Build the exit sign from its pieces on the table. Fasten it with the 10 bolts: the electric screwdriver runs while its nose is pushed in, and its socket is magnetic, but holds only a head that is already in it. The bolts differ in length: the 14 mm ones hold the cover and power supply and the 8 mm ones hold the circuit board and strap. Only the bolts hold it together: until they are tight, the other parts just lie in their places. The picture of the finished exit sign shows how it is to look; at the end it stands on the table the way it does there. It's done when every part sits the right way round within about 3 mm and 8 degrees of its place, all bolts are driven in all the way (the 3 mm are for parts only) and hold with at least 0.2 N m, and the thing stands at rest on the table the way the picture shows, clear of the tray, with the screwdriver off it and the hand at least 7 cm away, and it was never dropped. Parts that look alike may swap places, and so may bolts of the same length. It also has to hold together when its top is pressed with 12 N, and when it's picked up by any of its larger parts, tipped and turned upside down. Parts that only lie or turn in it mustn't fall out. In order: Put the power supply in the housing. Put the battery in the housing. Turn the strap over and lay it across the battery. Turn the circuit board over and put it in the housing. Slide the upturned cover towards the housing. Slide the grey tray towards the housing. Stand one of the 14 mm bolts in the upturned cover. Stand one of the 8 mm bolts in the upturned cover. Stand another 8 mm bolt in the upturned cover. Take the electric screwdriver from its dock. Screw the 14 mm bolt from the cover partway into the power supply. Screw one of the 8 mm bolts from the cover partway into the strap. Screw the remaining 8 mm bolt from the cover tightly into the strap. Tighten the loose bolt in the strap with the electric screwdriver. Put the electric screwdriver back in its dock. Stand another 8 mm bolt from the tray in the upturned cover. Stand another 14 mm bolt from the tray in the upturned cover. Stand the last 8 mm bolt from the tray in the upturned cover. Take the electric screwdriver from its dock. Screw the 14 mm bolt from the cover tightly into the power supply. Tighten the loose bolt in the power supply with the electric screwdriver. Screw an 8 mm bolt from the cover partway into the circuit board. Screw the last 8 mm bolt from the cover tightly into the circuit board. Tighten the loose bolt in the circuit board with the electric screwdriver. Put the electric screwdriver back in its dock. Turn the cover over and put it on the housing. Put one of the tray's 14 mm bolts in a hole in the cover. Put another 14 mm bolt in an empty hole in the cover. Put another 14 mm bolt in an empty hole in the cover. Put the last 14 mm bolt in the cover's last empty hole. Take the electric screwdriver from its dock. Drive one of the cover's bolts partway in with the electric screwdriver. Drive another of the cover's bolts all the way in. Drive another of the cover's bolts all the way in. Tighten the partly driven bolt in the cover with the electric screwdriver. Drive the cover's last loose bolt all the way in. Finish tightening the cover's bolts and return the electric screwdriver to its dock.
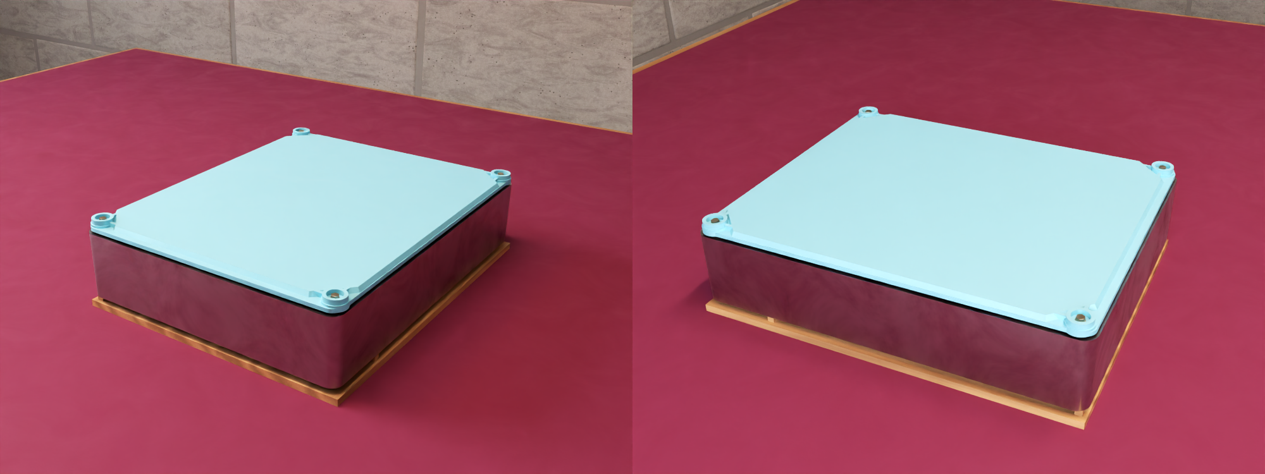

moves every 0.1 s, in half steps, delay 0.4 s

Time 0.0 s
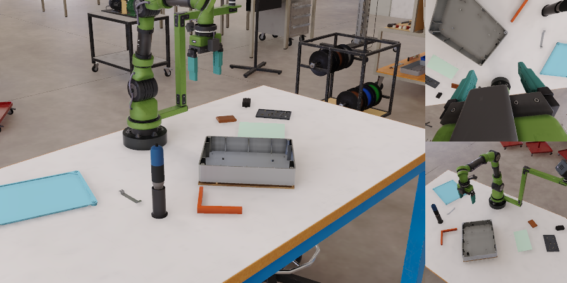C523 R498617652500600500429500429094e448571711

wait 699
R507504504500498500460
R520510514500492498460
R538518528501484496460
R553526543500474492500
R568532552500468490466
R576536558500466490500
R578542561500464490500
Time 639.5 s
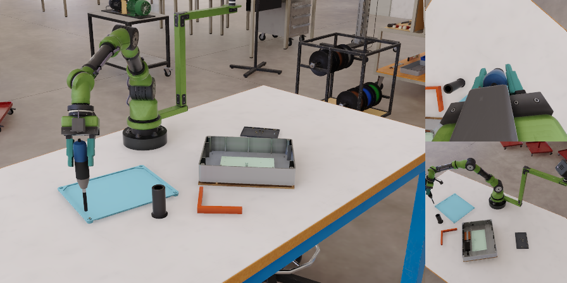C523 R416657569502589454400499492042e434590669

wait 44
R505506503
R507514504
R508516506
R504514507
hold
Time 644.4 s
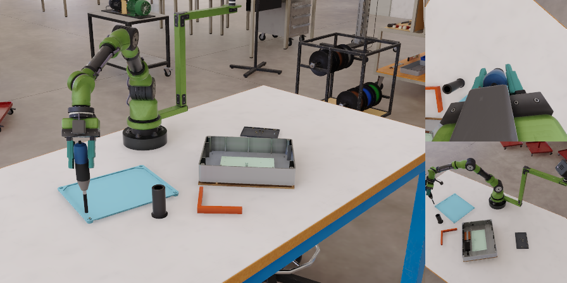C523 R416657569502589454400499492042e434590669

hold
R500498500
hold
hold
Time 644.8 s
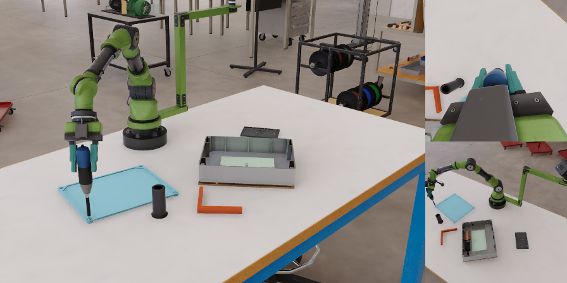C523 R417661570503589454400499492042e435590669

hold
R498500500
R498504500
R498508500
R500508502
R500506502
R500508502
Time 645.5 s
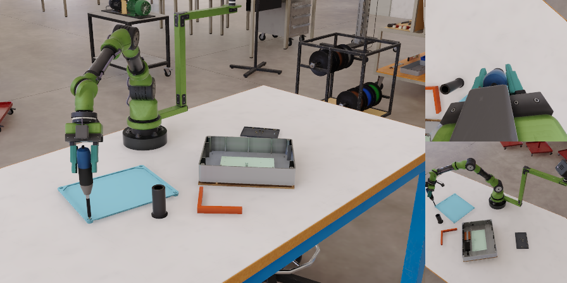C523 R417662570503589454400499492042e434590669

R502510501
R502512501
R502514501
R500514502
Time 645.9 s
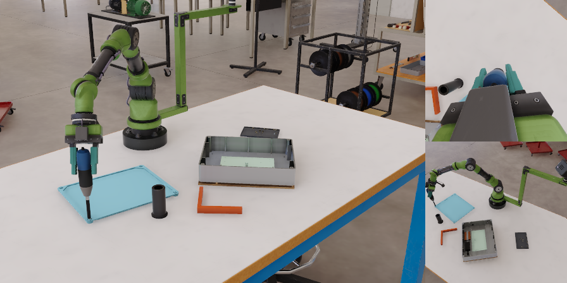C523 R417663570502589454400499492042e434590669

R500516502
R503516503
R503518503
hold
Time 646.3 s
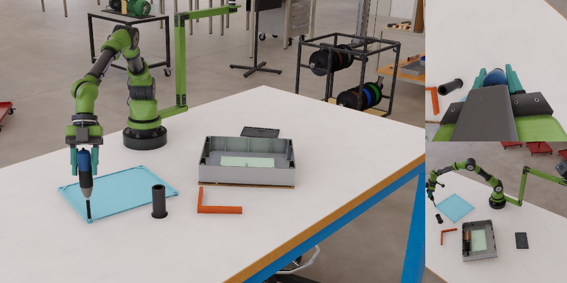C523 R417663570502589454400498492042e435590669

hold
hold
hold
hold
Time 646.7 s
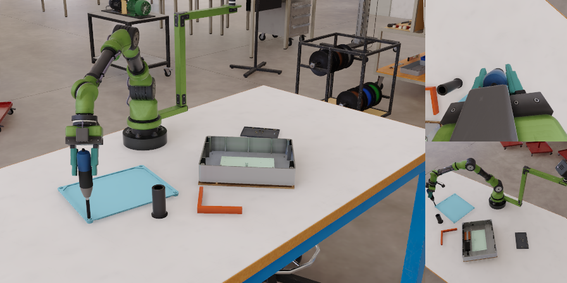C523 R417664571502589454400498492042e435590669

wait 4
R502514501
R502506500
R502498500
R500492498
R500486500
R500478498
R500472498
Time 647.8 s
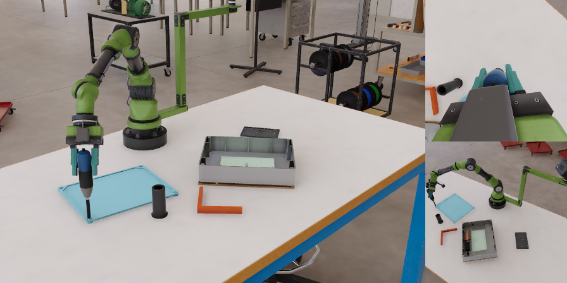C523 R417663571502589454400498492042e435590669

R500476500
R500480502
R500484500
R500488500
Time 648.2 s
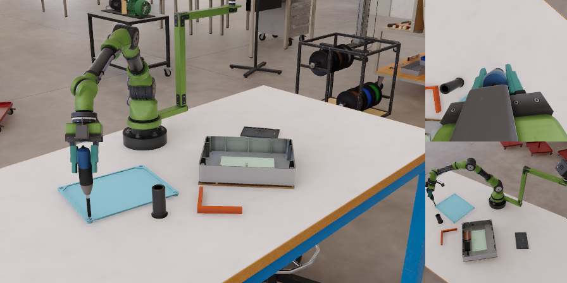C523 R417660570503589454400499492042e435589670

hold
hold
hold
hold
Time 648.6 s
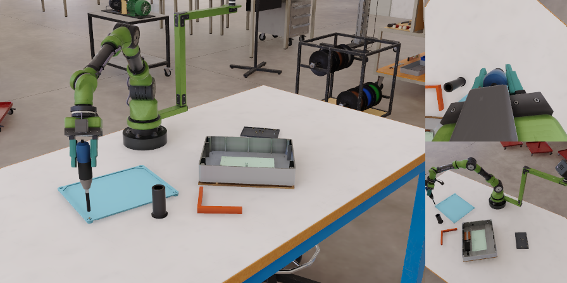C523 R417657570503589454400499492042e435589670

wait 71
R500500500
R500504502
R500510502
R500512500
R500514500
R500512500
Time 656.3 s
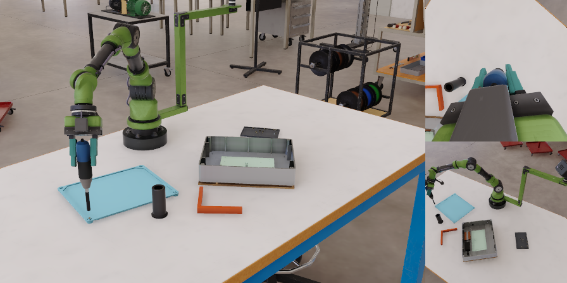C523 R417657571503589454400499492042e435589670

R500508500
R500504500
hold
hold
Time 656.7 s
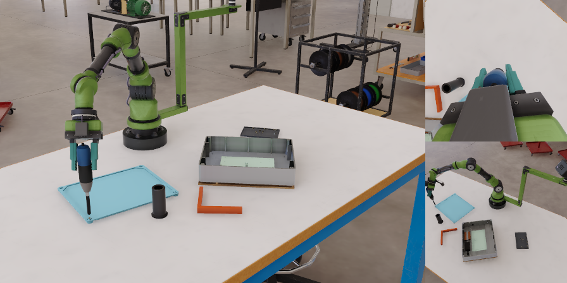C523 R417660571502589454400499492042e435589670

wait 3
R498500500
R498504500
R498508500
R500510502
R500508502
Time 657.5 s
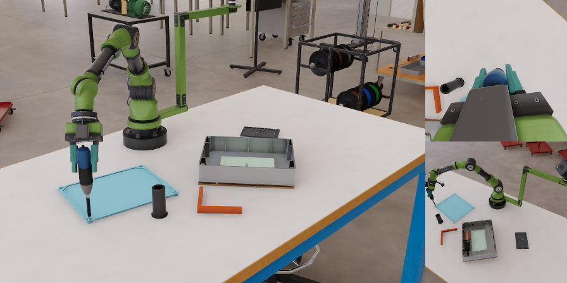C523 R417661570503589454400499492042e435590669

R500510502
R500512502
R500514502
R500514502
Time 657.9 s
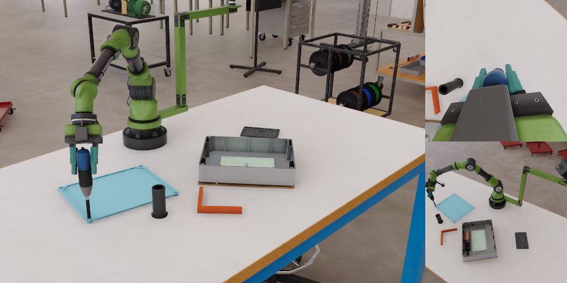C523 R417663571502589454400499492042e434590669

R500516502
R500518502
R500518502
R500520502
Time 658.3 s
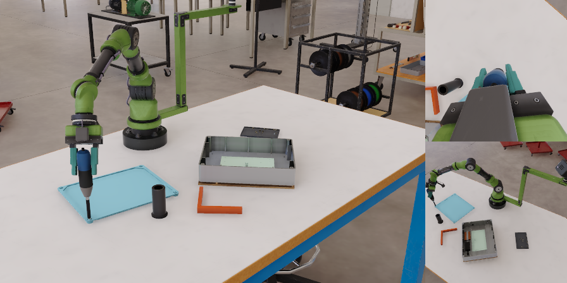C523 R417663571503589454400499492042e434590669

hold
hold
hold
hold
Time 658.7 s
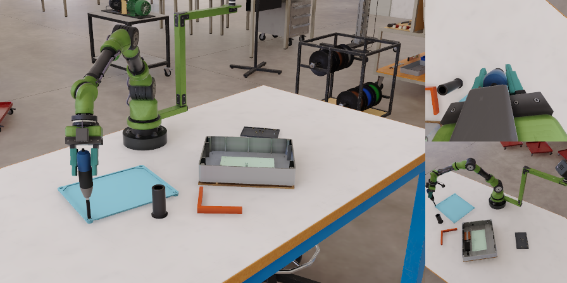C523 R417664571503588453400499492042e434590669

hold
hold
hold
hold
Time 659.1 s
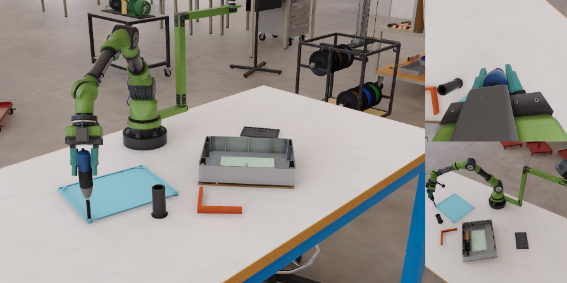C523 R417664571503588453400499492042e434590669

hold
R500516502
R500510500
R501502498
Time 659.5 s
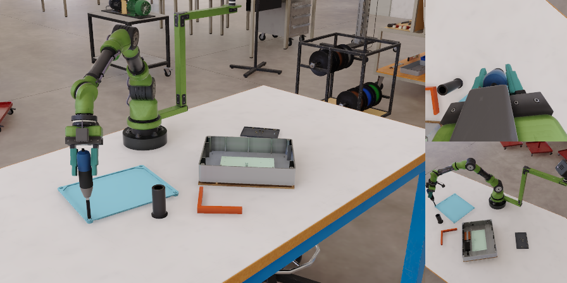C523 R417664571503588453400499492042e434590669

R502492500
R500488500
R498480500
R498474499
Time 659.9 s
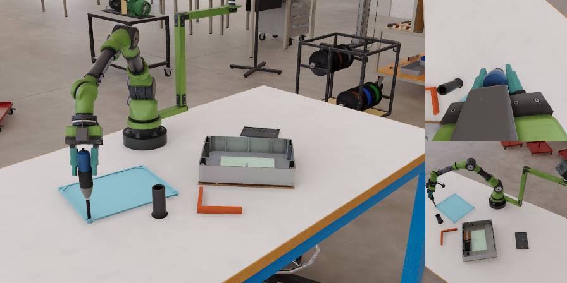C523 R417663571503589454400499492042e434590669

R498476499
R500480500
R500484500
R502488500
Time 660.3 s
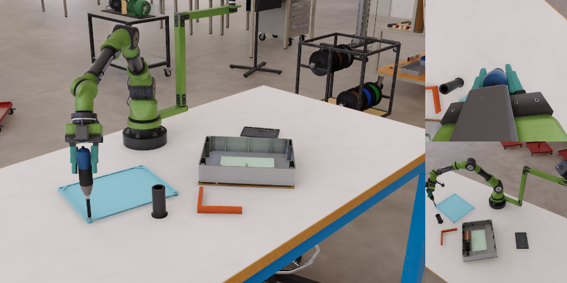C523 R417660571502589454400499492042e434589670

hold
hold
hold
hold
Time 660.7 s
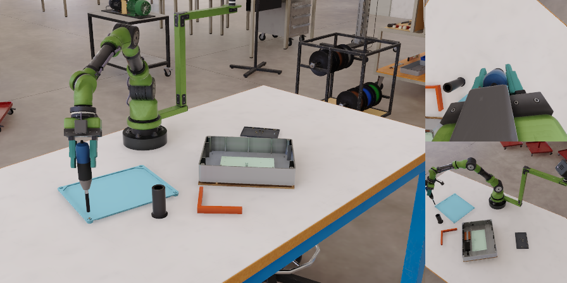C523 R417657570503589454400499492042e435589670

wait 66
R500502502
R500508500
R500510500
R498512500
R500512500
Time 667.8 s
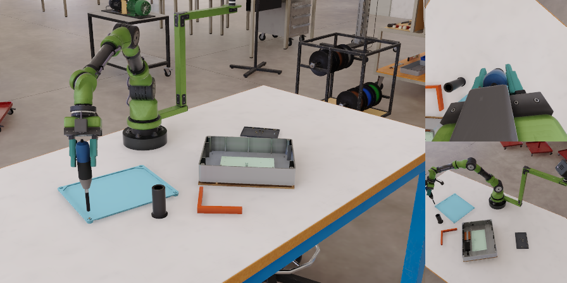C523 R417657570502589454400499492042e435589670

R500512500
R500508500
R500502500
hold
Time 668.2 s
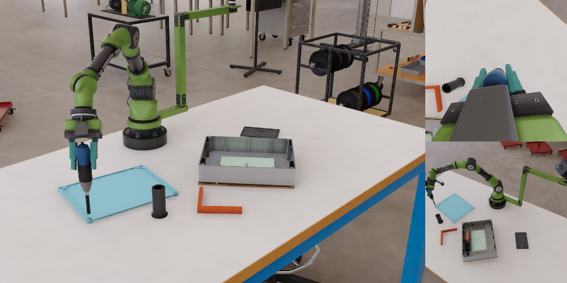C523 R417660570502589454400499492042e434590670

hold
hold
hold
hold
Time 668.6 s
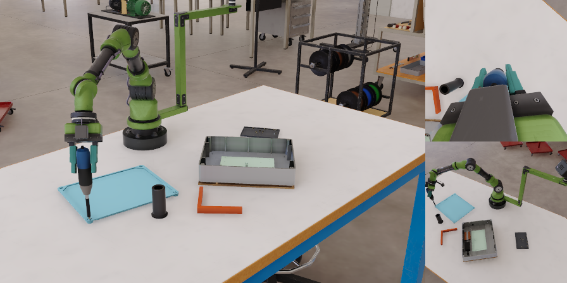C523 R417661570503589454400499492042e434590669

hold
R500500502
R500504502
R500506502
R499508502
R499508502
R499508502
R500510502
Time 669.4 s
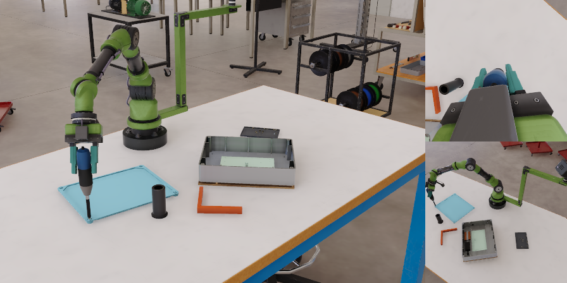C523 R417662570503589454400499492042e434590669

R501512504
R501514504
R500516502
R500514502502500500500
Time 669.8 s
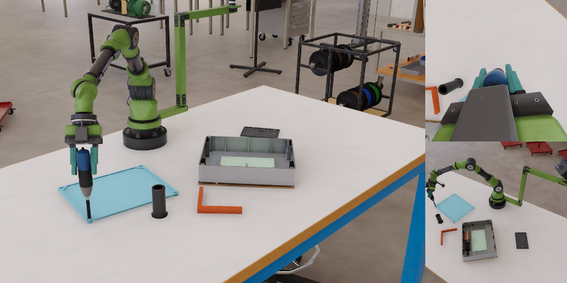C523 R417663571503589454400499492042e434590669

R501514504
R501516504
hold
R500518502
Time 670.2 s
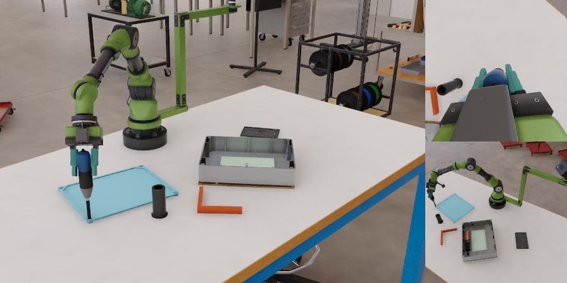C523 R417664571503588453400499492042e434590669

hold
hold
hold
hold
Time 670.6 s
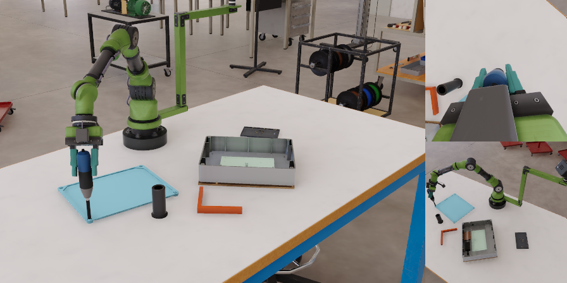C523 R417664571503588453400499492042e434590670

hold
hold
hold
hold
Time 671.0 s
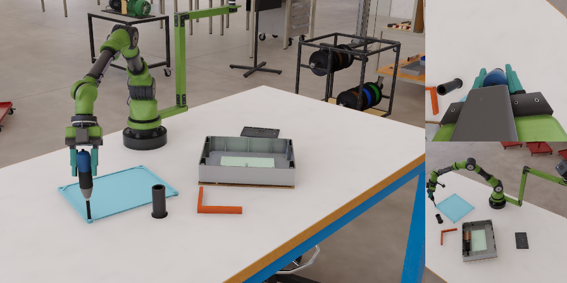C523 R417664571503588453400499492042e434590670

hold
R502512501
R500504500
R500496498
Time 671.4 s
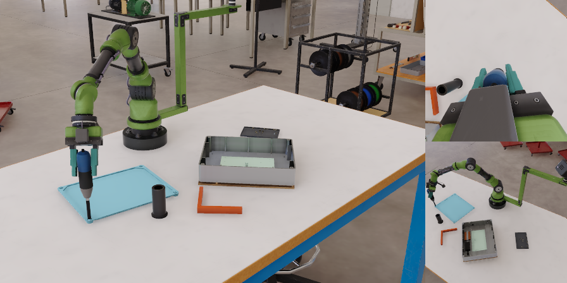C523 R417664571503588453400499492042e434590670

R500492498
R500486500
R500476500
R500474500
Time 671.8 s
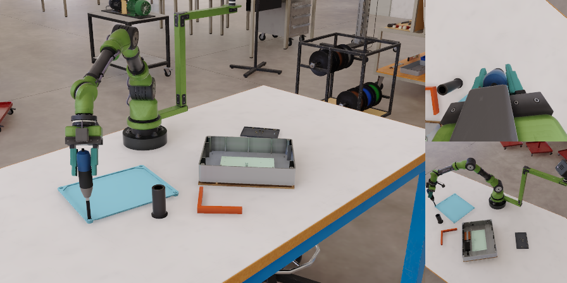C523 R417663571503589454400499492042e434590669

R502476500
R502480501
R500482500
R500488500
